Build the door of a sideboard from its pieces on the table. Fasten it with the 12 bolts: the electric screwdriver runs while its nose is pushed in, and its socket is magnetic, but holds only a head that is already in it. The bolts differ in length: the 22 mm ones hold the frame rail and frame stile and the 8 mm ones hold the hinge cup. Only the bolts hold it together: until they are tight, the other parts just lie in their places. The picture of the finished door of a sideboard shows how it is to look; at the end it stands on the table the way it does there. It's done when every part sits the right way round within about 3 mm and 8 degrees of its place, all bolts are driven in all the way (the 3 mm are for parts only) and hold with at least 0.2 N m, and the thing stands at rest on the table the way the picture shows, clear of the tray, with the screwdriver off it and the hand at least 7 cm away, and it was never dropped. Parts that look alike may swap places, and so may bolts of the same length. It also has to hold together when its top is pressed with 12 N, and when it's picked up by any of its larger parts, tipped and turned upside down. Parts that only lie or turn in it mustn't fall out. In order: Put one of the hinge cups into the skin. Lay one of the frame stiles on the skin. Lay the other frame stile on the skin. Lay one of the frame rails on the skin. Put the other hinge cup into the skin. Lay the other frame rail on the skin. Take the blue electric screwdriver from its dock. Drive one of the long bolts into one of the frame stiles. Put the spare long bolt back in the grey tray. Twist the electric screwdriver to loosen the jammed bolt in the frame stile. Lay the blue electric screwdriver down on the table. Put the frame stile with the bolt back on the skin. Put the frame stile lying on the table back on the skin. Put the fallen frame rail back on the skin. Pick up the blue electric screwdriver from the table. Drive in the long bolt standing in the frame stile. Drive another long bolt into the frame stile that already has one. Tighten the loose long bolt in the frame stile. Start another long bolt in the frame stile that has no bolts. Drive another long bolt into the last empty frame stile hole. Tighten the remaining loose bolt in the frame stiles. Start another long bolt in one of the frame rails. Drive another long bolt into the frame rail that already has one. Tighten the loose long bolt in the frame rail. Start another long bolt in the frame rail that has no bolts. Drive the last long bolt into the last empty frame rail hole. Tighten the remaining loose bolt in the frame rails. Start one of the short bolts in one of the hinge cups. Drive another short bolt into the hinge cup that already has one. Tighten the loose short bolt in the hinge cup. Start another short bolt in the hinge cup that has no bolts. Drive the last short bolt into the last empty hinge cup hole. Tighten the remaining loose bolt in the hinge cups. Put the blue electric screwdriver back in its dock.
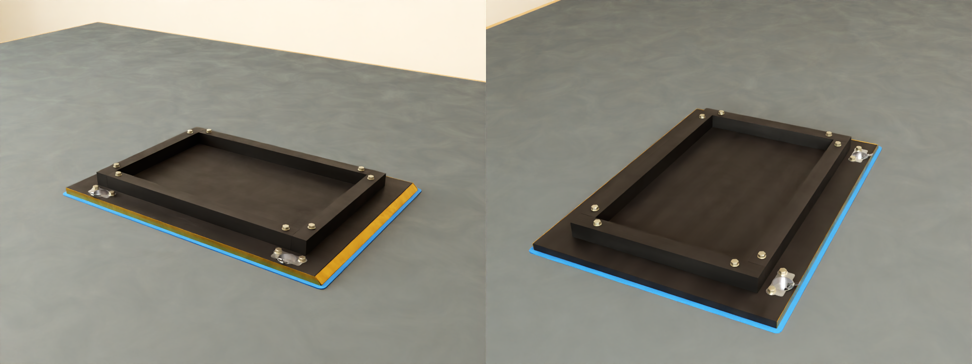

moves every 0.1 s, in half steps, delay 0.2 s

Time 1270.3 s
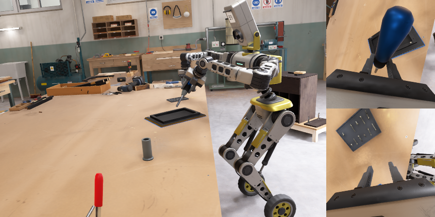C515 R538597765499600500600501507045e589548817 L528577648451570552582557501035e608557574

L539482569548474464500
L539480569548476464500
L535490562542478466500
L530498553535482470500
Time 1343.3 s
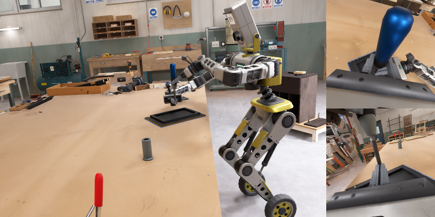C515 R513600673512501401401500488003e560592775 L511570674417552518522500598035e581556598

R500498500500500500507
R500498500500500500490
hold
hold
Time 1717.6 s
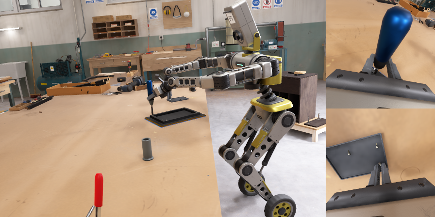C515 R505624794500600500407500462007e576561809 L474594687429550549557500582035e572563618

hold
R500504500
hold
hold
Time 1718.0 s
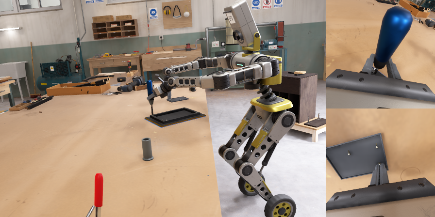C515 R505624794500600500407500462002e575561809 L474593687429550549557500582035e572563618

hold
hold
hold
hold
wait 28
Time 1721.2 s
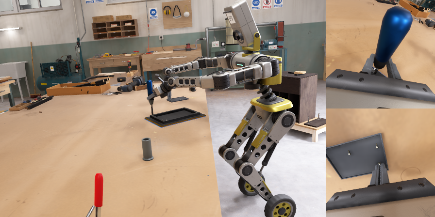C515 R505624794500600500407500462002e575561809 L474593687429550549557500582035e572563618

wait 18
R500500500
R500490500
R499474498 L500500500
R500456497
R501450486494500500500 L502500499
R502454466487502498500
R503466439479504497500 L500500500
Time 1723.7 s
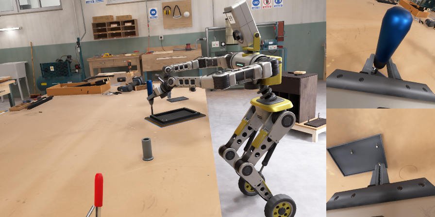C515 R505619794500600500407500462002e576560809 L474594687429550549557500582035e572563618

R502480414472504495500
R504490398466506495500
R506492391464506495500e489504491 L500502500
R509492389462506493500
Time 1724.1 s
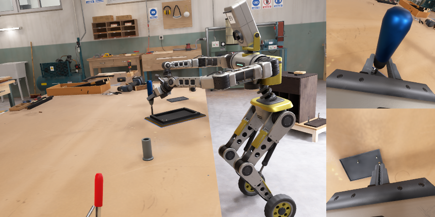C515 R506612785501599489407497464002e574559808 L474594687429550549557500582035e572563618

R509490389462506493500 L502504499
R509492391464506492500 L502506499
R506488391464506492500 L500508500
R506488391462506493500e485514486 L500510500499500498500
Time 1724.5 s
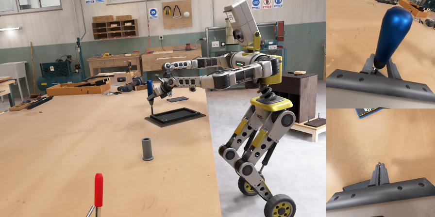C515 R508610759506592460405493470002e572561806 L474594687429550549557500582035e572563618

R505490393462506493500 L500512500
R503490394462506490500 L500512500497500497500
R505490393464506489500
R506488391462504490500
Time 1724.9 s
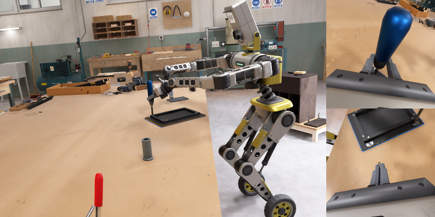C515 R509608736508577437403491477002e569564803 L474594687429550549557500582035e572563618

R508486393462504490500 L500510500499500496500
R506486397462504490500e481532472
R506486397464504489500 Le497498503
R505486395465504490500 L502510499
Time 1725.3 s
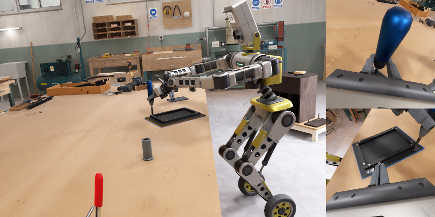C515 R510605715511559420402493481002e565571797 L474595687429550549557500582035e572563619

R506484394462504490500
R506488400465502490500
R505490411468502491500
R502492429475502493500
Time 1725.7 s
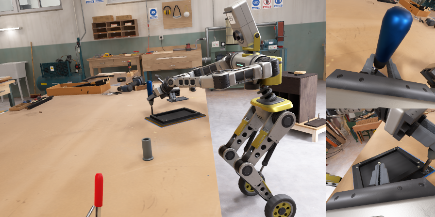C515 R512602690512532406401497486002e561579788 L474595687429551549557500582035e572563619

R501496452482502494500
R499496474
R501500492497500500500
hold
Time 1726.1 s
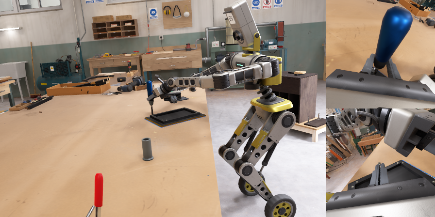C515 R513600675513513402401500487002e559588777 L474595687429551549557500582035e572563619

hold
hold
hold
hold
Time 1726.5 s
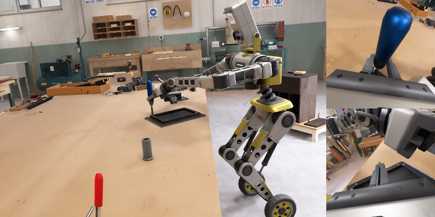C515 R513600674513512402401500487002e559588776 L474595687429551549557500582035e572563619

hold
hold
hold
hold
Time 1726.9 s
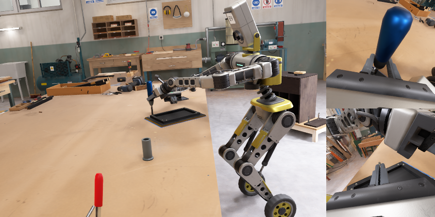C515 R513600674513512402401500487002e559588776 L474595687429551549557500582035e572563619

hold
hold
hold
hold
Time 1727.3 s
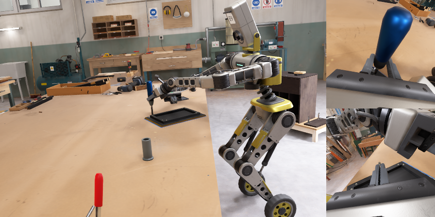C515 R513600674513512402401500487002e559588776 L474595687429551549557500582035e572563619

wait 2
L502504499
L502500499
L502492499
L502486499
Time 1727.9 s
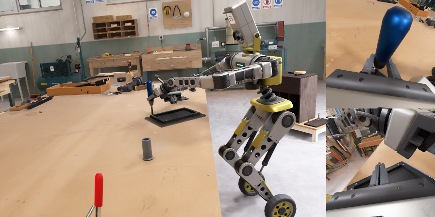C515 R513600674513512402401500487002e559588776 L474595687429551549557500582035e572563619

L502482499
L502478499
hold
hold
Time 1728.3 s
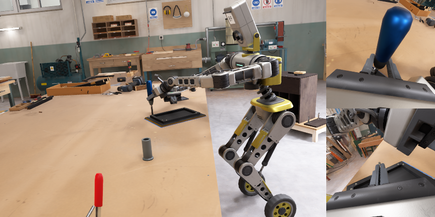C515 R513600674513512402401500487002e559588776 L474593687430552549557500582035e572562619

hold
hold
hold
hold
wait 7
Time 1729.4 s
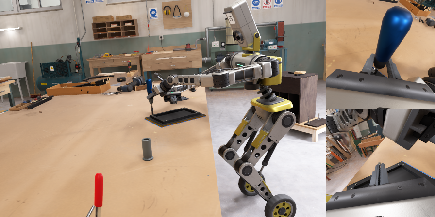C515 R513600674513512402401500487002e559588776 L474592687430552549557500582035e572561619

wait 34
L501496502
L500488500
L503478500
L510464496500496500500
L522450494500494500500
L541442489500488500500
